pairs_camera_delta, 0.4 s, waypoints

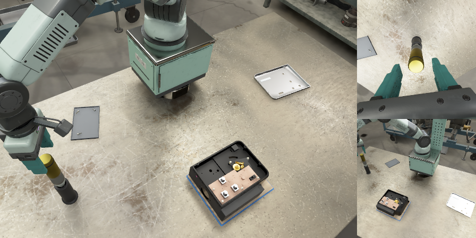R -319 87 626, -7 61 79, 9 79 -60, 60. Camera 829, 8 -60 -80

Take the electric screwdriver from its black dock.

position x=-4 y=+40 z=+52 rotation rx=-0.5 ry=+0.0 rz=-0.1 grip=-10
